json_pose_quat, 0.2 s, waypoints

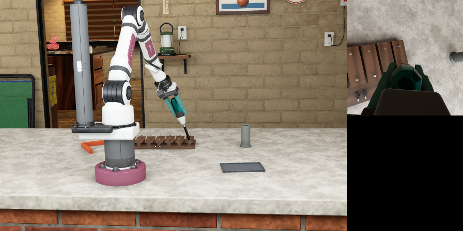R 454 -161 144, 34 -39 -86, -27 -91 31, 33. Camera -1460 -347 487, 98 11 -18, 11 -99 -2
{"arm": {"position": [0.454, -0.161, 0.144], "rotation": [0.183, 0.958, -0.101, 0.195], "gripper": 0.033}}

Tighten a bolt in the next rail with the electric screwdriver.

{"arm": {"position": [0.451, -0.151, 0.140], "rotation": [0.204, 0.955, -0.092, 0.197], "gripper": 0.000}}
